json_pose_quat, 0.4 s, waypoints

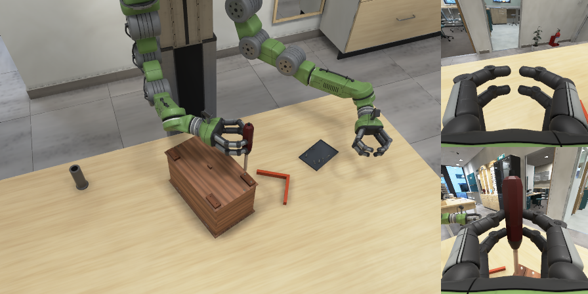R 660 -25 1129, 70 71 6, 71 -70 -3, 23, tips 19 -20 145, 18 18 145, -18 19 145, -18 -20 145. L 752 424 981, 91 -34 -25, -35 -94 0, 12, tips 18 14 130, 18 -13 130, -18 -14 130, -18 14 131. Base. Camera 1341 -361 1988, -61 23 -76, 34 94 0
{"right": {"position": [0.660, -0.025, 1.129], "rotation": [0.290, -0.637, -0.253, -0.668], "gripper": 0.023, "thumb": [0.019, -0.020, 0.145], "index": [0.018, 0.018, 0.145], "middle": [-0.018, 0.019, 0.145], "ring": [-0.018, -0.020, 0.145]}, "left": {"position": [0.752, 0.424, 0.981], "rotation": [0.108, 0.778, -0.143, 0.603], "gripper": 0.012, "thumb": [0.018, 0.014, 0.130], "index": [0.018, -0.013, 0.130], "middle": [-0.018, -0.014, 0.130], "ring": [-0.018, 0.014, 0.131]}, "base": [0.000, 0.000, 0.000]}

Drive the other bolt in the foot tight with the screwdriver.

{"right": {"position": [0.660, -0.025, 1.112], "gripper": 0.008, "thumb": [0.018, 0.003, 0.135], "index": [0.018, -0.016, 0.127], "middle": [-0.018, -0.015, 0.127], "ring": [-0.018, 0.014, 0.128]}, "left": {"index": [0.018, -0.014, 0.130], "ring": [-0.018, 0.014, 0.130]}}
